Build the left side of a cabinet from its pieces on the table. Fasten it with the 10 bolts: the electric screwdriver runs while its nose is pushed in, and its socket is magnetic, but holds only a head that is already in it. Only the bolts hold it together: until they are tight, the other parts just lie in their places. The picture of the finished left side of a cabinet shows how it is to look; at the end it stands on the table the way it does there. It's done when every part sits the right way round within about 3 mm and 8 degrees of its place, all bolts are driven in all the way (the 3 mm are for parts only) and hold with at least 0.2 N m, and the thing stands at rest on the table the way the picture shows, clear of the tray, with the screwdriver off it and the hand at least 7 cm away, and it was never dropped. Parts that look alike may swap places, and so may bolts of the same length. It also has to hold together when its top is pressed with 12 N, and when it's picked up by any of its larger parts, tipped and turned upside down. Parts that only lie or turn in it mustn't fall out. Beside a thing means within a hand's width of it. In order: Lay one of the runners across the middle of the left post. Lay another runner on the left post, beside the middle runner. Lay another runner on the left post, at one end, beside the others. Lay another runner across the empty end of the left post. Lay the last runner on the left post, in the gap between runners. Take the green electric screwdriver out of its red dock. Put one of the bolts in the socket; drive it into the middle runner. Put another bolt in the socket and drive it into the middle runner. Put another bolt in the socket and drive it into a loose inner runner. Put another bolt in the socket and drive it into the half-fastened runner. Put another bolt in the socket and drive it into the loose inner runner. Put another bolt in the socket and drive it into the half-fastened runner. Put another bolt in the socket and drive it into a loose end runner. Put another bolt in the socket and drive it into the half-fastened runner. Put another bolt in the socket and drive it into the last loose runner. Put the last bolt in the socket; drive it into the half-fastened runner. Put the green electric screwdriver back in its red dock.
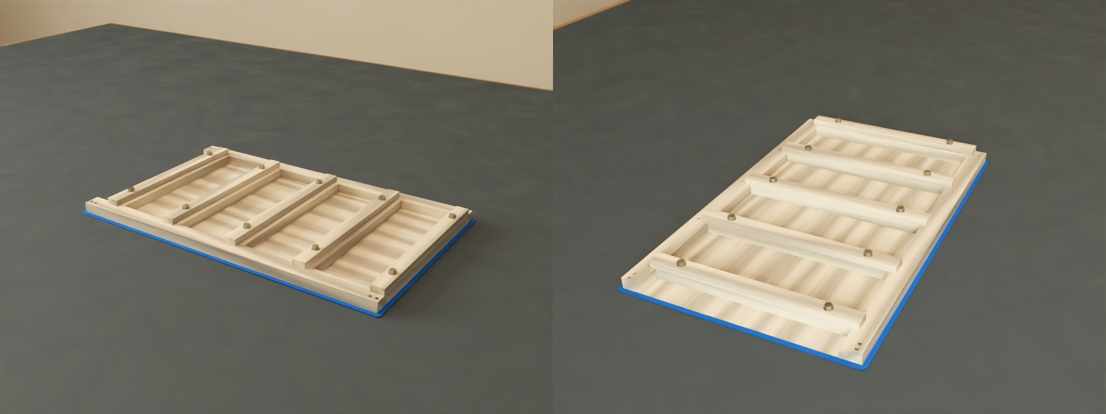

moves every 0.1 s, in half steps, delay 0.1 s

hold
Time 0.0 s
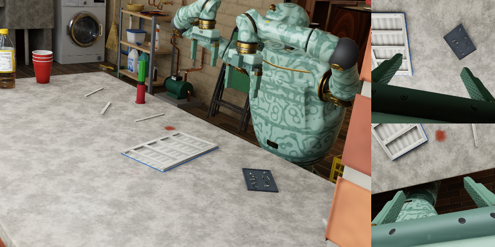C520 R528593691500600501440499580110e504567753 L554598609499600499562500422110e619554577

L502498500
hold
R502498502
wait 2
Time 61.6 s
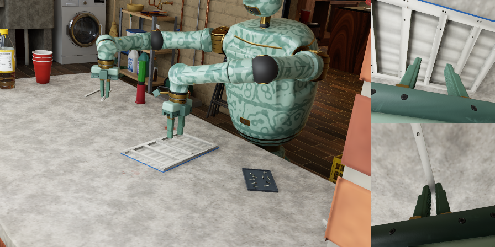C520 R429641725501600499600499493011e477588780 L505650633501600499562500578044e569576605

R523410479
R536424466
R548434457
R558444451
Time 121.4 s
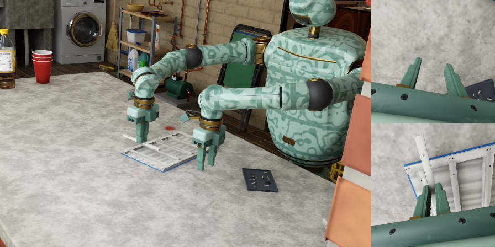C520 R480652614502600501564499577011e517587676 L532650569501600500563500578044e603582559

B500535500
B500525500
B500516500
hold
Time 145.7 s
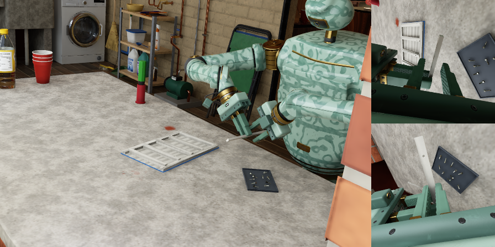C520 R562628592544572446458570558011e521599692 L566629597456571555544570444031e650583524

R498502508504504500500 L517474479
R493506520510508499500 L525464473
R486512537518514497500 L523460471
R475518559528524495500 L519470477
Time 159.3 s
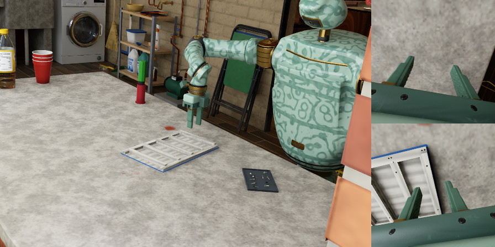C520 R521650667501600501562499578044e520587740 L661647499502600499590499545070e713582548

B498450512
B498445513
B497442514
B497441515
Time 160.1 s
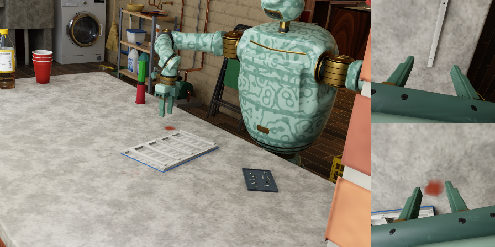C520 R492650695501600501556499583044e486587767 L645647538502600499586499552070e694582591

B498467508
B499477506
B499487503
hold
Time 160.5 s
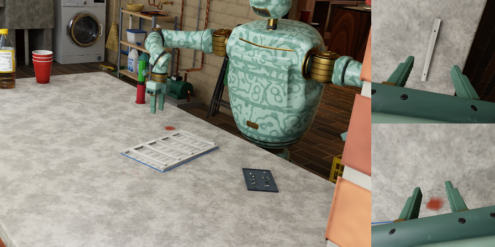C520 R485650701501600501554499584044e478587773 L642647547502600499585499553070e689582601

hold
L502500500
hold
hold
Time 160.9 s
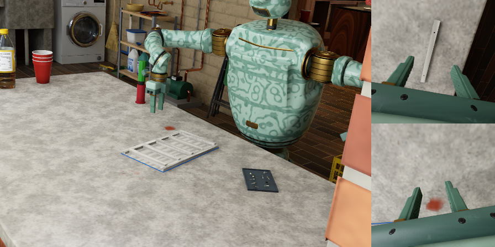C520 R485650701501600501554499584044e478587773 L642647547502600499585499553070e689582601

hold
hold
hold
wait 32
L500500500500500500489
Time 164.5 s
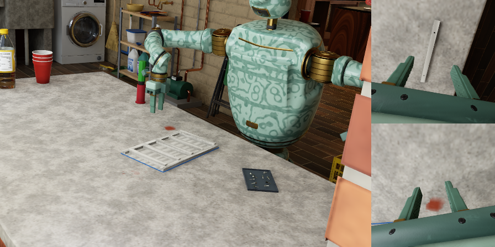C520 R486650701501600501554499584044e478587773 L642647547502600499585499553070e689582601

L500506498
L500518496500500500472
L500532492
L497546488500502502491
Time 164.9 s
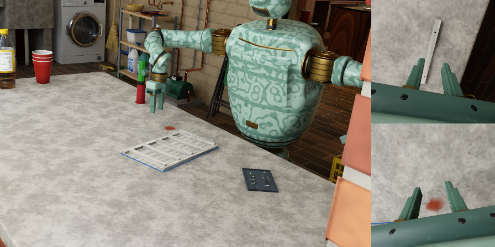C520 R486650701501600501554499584044e478587773 L642651546502600499585498553033e688582600

L497548486
L499542490
L500530496498500500500
L500522500
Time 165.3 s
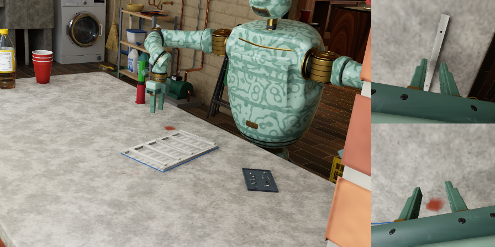C520 R486650701501600501554499584044e478587773 L641661543502600499585499552024e685583597

L500514500
hold
hold
L502498500500500500476
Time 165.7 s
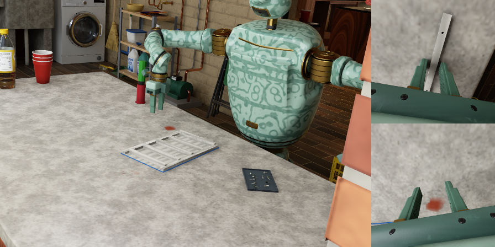C520 R486650701501600501554499584044e478587773 L641663543502600499585499552024e685584597

hold
hold
hold
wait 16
L500494502
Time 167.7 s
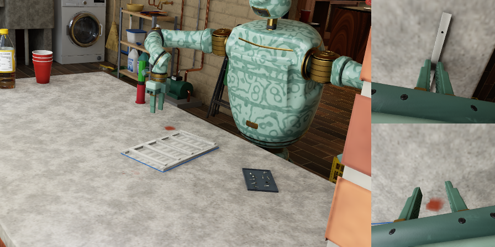C520 R486650701501600501554499584044e478587773 L641663543502600499585499552011e685584597

L500480502
L496466506
L479456523500498500500
L458456538
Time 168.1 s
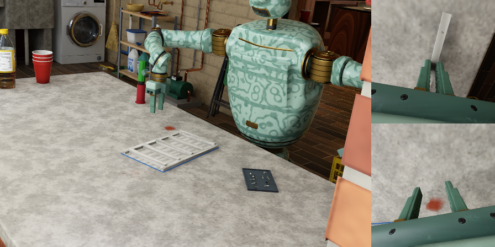C520 R486650701501600501554499584044e478587773 L639656545502600499585499553011e686583599

L439472551500496500500
L429492560502494500500
L427500562502494500500
L429500562500494502500
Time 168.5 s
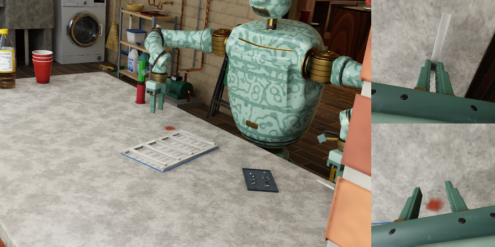C520 R486650701501600501554499584044e478587773 L624653557502600498583499556011e684583597

L431498562500494502500
L431496562502494500500
L429496562502494500500
L427496564500494500500e453498472
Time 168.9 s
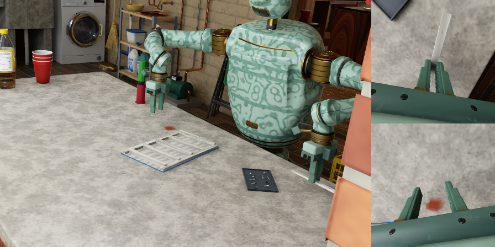C520 R486650701501600501554499584044e478587773 L608652571502600498580499560011e677584592

L425498564500496502500
L425500564500496502500
L427500562502494500500e432504469
L427498562502494500500
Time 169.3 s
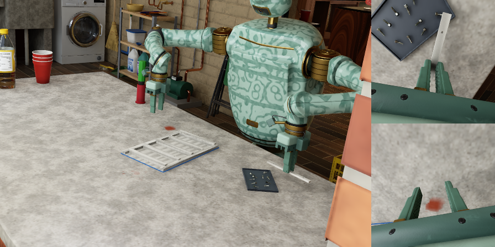C520 R486650701501600501554499584044e478587773 L591652585502600499577499564011e663584585

L427496562500494502500
L427496564500494502500
L429498564500494502500
L427500564500494500500
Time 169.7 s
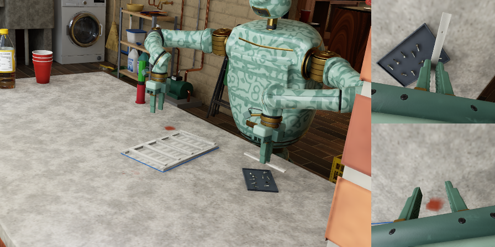C520 R486650701501600501554499584044e478587773 L575652598501600498574500567011e644586580

L425498562500496500500
L427496562500496502500
L429498562500494502500
L429500560500494502500
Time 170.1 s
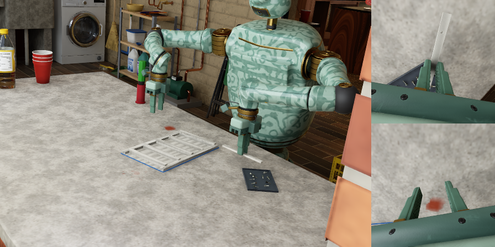C520 R486650701501600501554499584044e478587773 L558652612502600498571500570011e623589581

L429500562500494502500
L429498562500494502500
L429498562500494502500
L427498562502494500500
